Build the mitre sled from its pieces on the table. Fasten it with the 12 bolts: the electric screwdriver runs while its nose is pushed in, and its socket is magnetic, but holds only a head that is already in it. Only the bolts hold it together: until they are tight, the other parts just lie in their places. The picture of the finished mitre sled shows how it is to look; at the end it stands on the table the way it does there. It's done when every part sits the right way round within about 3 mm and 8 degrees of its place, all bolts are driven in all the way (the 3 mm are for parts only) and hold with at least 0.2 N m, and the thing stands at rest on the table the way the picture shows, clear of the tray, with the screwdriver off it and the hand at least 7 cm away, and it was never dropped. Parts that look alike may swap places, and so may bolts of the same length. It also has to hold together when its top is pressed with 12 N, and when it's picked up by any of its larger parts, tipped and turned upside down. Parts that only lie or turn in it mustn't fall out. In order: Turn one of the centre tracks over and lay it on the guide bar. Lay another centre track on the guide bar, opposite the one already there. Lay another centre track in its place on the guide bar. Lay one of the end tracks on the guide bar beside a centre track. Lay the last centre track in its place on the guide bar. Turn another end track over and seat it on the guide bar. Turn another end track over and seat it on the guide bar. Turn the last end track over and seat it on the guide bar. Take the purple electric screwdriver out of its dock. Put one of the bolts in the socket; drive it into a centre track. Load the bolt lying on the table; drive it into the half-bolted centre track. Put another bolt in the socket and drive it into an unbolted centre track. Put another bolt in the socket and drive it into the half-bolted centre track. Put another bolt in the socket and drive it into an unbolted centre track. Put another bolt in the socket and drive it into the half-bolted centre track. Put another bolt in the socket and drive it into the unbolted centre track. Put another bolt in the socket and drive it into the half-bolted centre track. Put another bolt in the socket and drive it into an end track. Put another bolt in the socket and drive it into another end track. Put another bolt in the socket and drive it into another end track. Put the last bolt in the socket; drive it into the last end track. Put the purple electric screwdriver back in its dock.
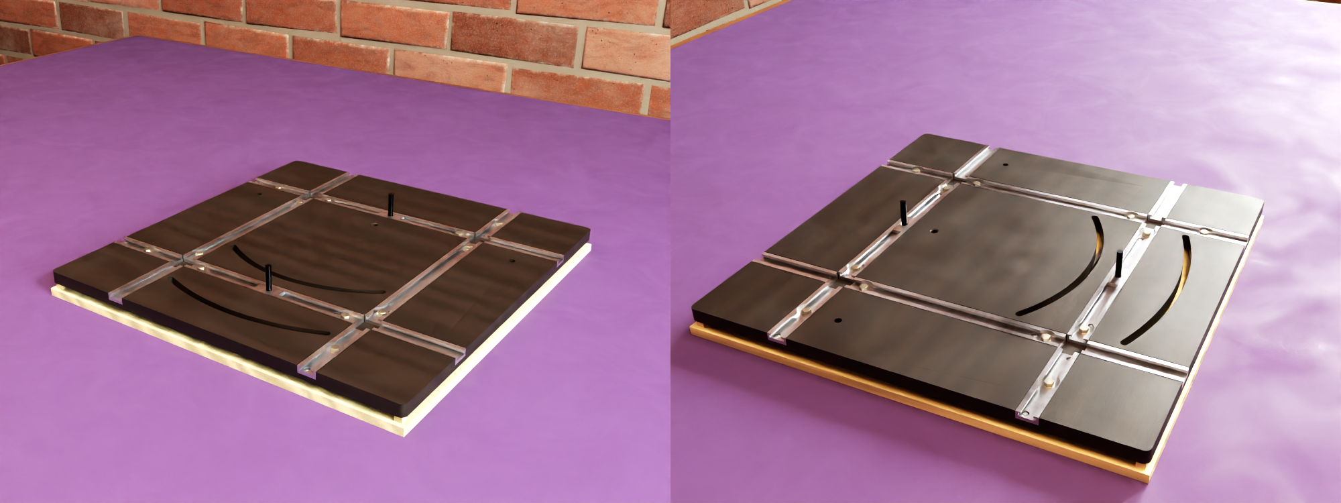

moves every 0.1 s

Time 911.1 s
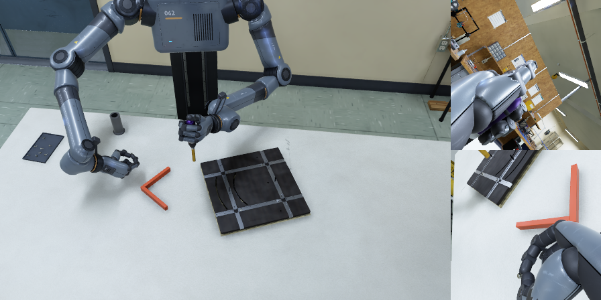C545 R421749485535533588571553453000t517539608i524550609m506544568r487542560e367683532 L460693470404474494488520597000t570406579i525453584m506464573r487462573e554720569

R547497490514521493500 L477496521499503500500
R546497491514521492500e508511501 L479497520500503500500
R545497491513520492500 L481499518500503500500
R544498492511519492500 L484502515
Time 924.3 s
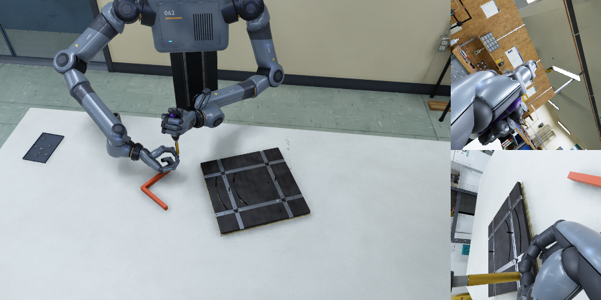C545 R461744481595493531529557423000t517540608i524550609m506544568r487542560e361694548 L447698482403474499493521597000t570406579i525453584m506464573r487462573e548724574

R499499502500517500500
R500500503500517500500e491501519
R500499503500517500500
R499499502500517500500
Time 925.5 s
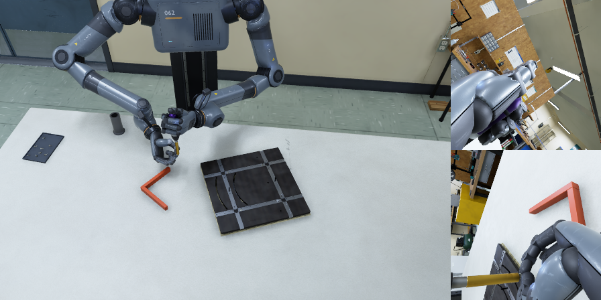C545 R461744480590493457468557424000t517540608i524550609m506544568r487542560e357694558 L447698482403474499493521597000t570406579i525453584m506464573r487462573e548724574

R501500502500513500500
R501500501500510500500
R501499501500506500500
R501499501500503500500
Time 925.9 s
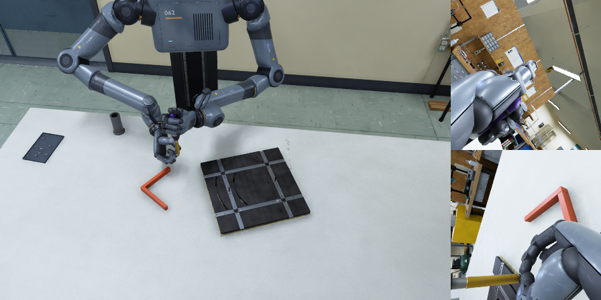C545 R461744481584494446458557429000t517540608i524550609m506544568r487542560e359699560 L447698482403474499493521597000t570406579i525453584m506464573r487463573e548724574

L500500501
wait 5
L500499500
hold
hold
R500500500
hold
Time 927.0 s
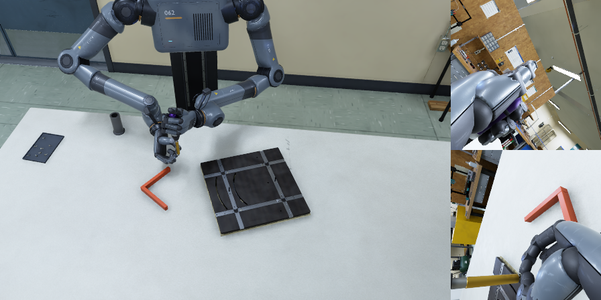C545 R461744480584493446458557429000t517539608i524550609m506544568r487542560e359699560 L447698483403474499493521597000t570406579i525453584m506464573r487463573e548724574

L498500500
hold
hold
hold
Rt501503498
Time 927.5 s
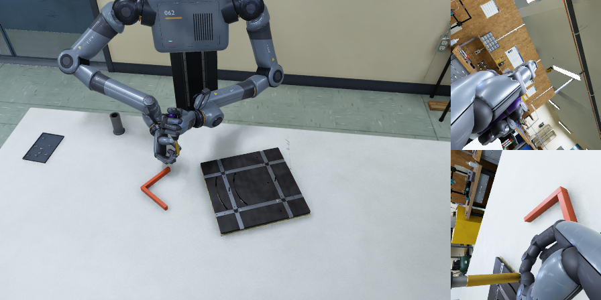C545 R461744480584493445458557429000t517540608i524550609m506544568r487542560e359699560 L446698482403474499493521597000t570406579i525453584m506464573r487463573e548724574

L500500501
L499500501
L498499501
L498499500
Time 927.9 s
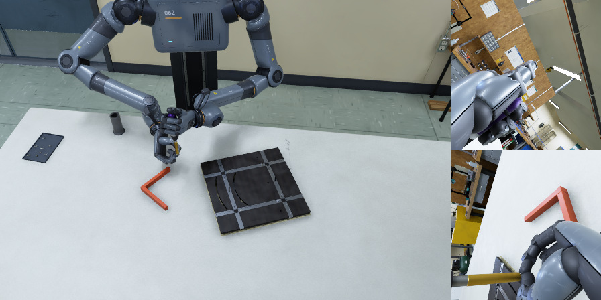C545 R461744480584493446458557429000t517539607i524550609m506544568r487542560e359699560 L446698483403474499493521597000t570406579i525453584m506464573r487463573e547724575

L499500499
L501500498
L502500499
L502499500
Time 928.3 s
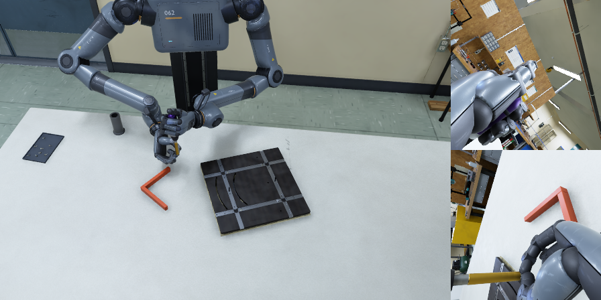C545 R461744480584493446458557429000t517539607i524550609m506544568r487542560e360699560 L446699482403474499493521598000t569406579i525453584m506464573r487463573e547724574

L502499501
L501499502
L500500502
L499500501
hold
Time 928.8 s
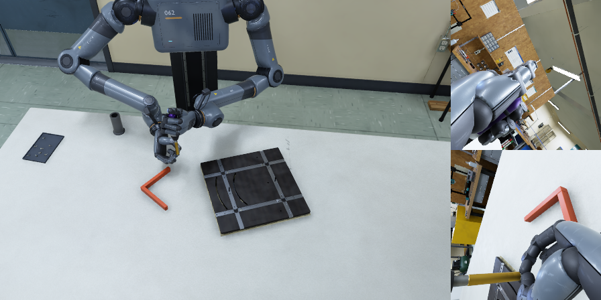C545 R461744480584493445458557429000t517539607i524550609m506544568r487542560e360699560 L446699483403474499493521597000t569406579i525453584m506464573r487463573e548724574

L499500500
hold
L500500500
L501500500
hold
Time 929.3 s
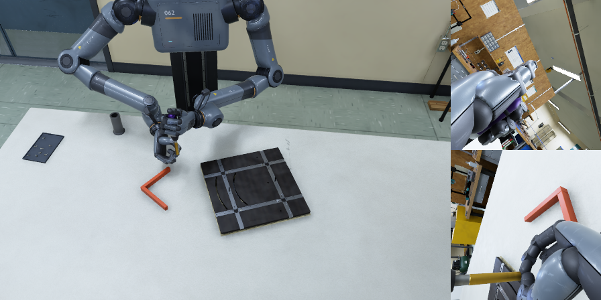C545 R461744480584493445458557429000t517539607i524550609m506544568r487542560e359699560 L446699482403474499493521597000t569406579i525453584m506464573r487463573e548724574

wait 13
Rt501502499i500498499
Rt500501500i500499500
Rt500499500i500501500
Rt500498500i500502500
Rt500497500i500503500
Rt500497500i500503500
Rt501492501i501508500m500500502r500499502
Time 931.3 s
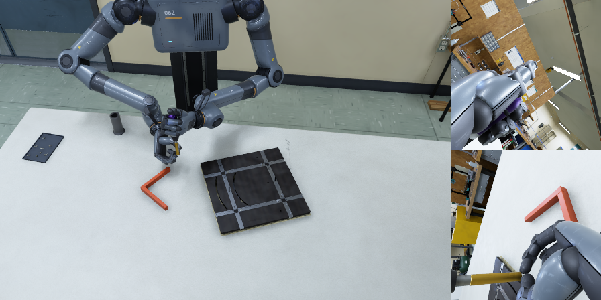C545 R461744480584493445458557429000t516537608i524553609m506544568r487542560e359699560 L446699482403474499493521597000t569406579i525453584m506464573r487463573e548724574

Rt501492501m500499504r500499504
Rt501495500m500499505r500499505
Rm500500504
Rt500502499m500500503r500500503
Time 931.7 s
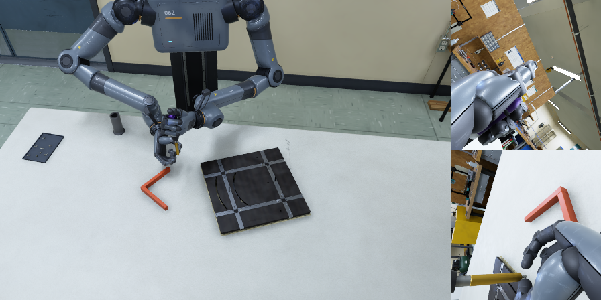C545 R461744480584493445458557429005t517530608i525560609m506544573r487540565e359699560 L446699482403474499493521597000t569406579i525453584m506464573r487463573e548724574

Rt500503500 L500497501
L500495501
Rt500502500m500500501 L500493500
L500492500
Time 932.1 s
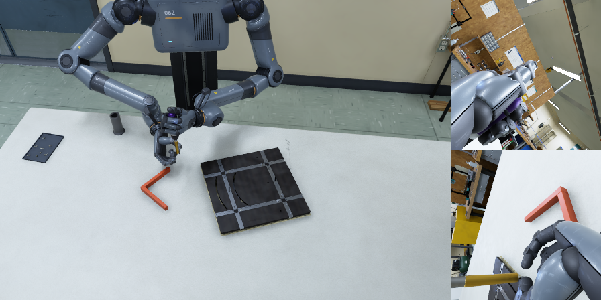C545 R461744480584493445458557429002t517533608i525560609m506544574r487541566e359699560 L446697482403474499493521597000t569406579i525453584m506464573r487463573e547724574

L499493501
L499496501
hold
L500499500
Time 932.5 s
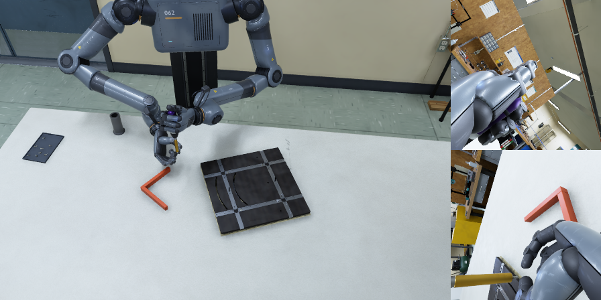C545 R461744480584493445458557429002t517533608i525560609m506544575r487541566e359699560 L446695482403474499493521597000t569406579i525453584m506464573r487463573e547725575

hold
hold
hold
hold
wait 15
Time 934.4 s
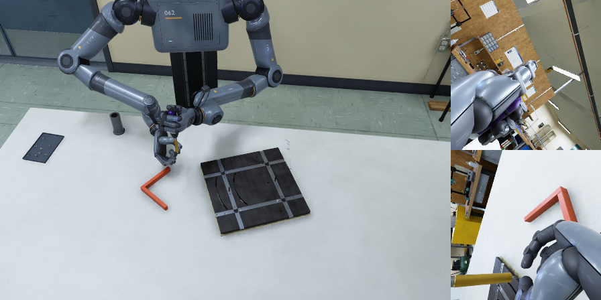C545 R461744480584493445458557429002t517533608i525560609m506544575r487541566e359699560 L446695482403474499493521597000t569406579i525453584m506464573r487463573e547725575

hold
hold
hold
hold
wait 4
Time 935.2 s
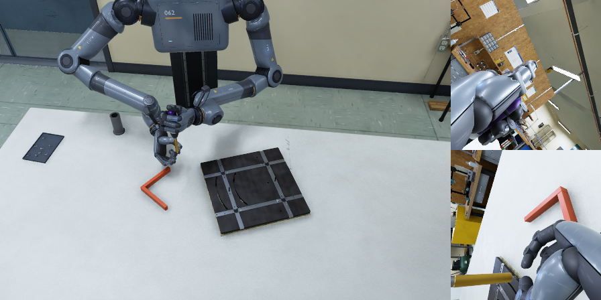C545 R461744480584493445458557429002t517533608i525560609m506544575r487541566e359699560 L446695482403474499493521597000t569406579i525453584m506464573r487463573e547725575

hold
hold
hold
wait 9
L502499500
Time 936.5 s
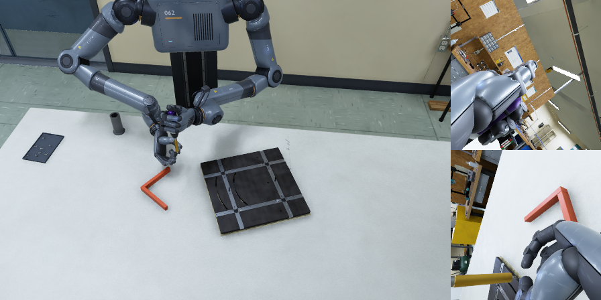C545 R461744480584493445458557429002t517533608i525560609m506544575r487541566e359699560 L446695482403474499493521597000t569406579i525453584m506464573r487463573e547724575

L504500499
R498500501 L505500498
R496501503 L506499497
R492502505500498500500 L509499497500499500500
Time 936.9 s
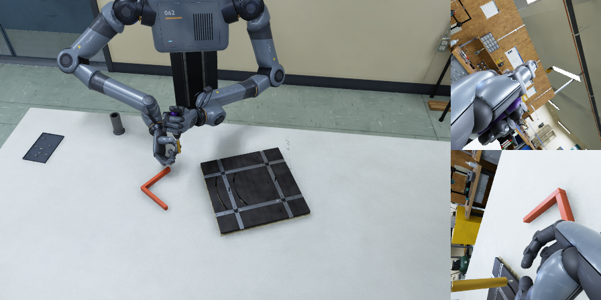C545 R459745482584494446459557429002t517533608i525560609m506544575r487541566e358698561 L449695481404474498492521597000t569406579i525453584m506464573r487463573e549724574

R487502506501495501500 L512499496500498500500
R482502506502491504500 L514499495
R478502505502486506500 L514499493500499499500
R477502504503481508500 L517499491500498499500
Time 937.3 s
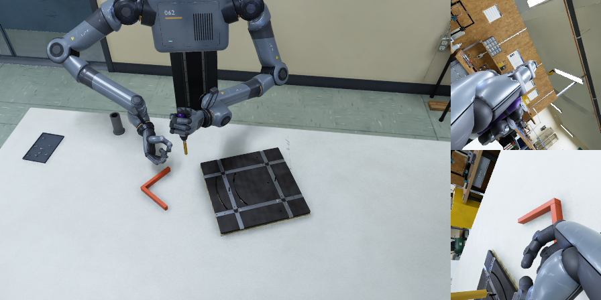C545 R451746484592501461467557424002t517533608i525560609m506544575r487541566e352689561 L455695478403474496490521597000t569406579i525453584m506464573r487463573e552722574

R477501502503477510500 L520499490500498500500
R476500501502475511500 L522499490499498500500
R476500500501474512500 L523499490499497499500
R476500500500473513500e496471492 L523500490500497499500
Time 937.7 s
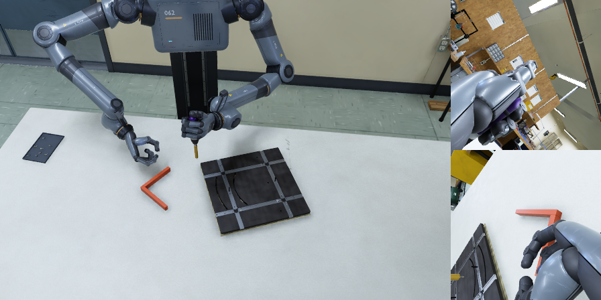C545 R442747486598518497488555417002t517533608i525560609m506544575r487541566e348671556 L465695474404474492487522597000t569406579i525453584m506464573r487463573e558720573

R477500501498473513500e498484498 L523501490500498500500
R478501502497473512500 L523501491500498500500
R478500501496473511500 L523501491500498500500
R478501502495474511500e502497492 L522502490500497500500
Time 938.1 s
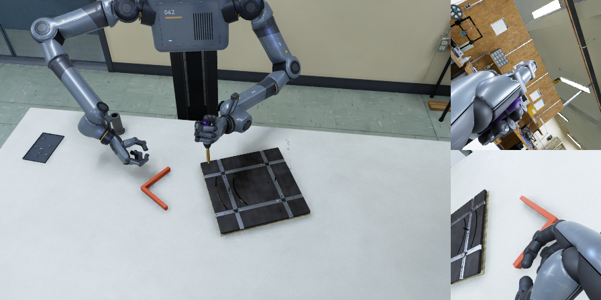C545 R431748488587536534512551415002t517533608i525560609m506544575r487541566e347668556 L475696469404474489484521596000t569406579i525453584m506464573r487463572e564716572

R479499502494474510500 L522502490
R480499502493473510500 L523503490500498499500
R481499502492473509500 L524502490500497499500
R481499503491473508500 L523503490500497500500
